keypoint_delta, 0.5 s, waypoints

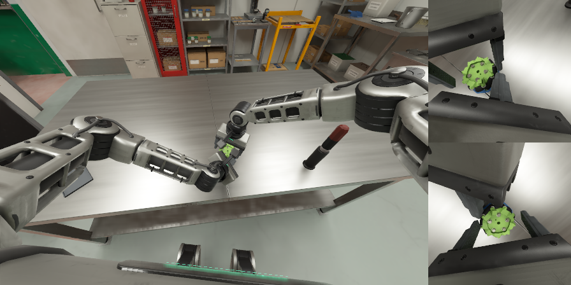R 55 484 362, -15 99 7, -90 -17 41, 89. L 77 503 320, 46 60 65, 52 41 -75, 0. Base. Head 5 50. Camera 524, 0 77 64, 100 0 0

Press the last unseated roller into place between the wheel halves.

R505501500494499502502499498 L500504505501500498501500498 B500500500
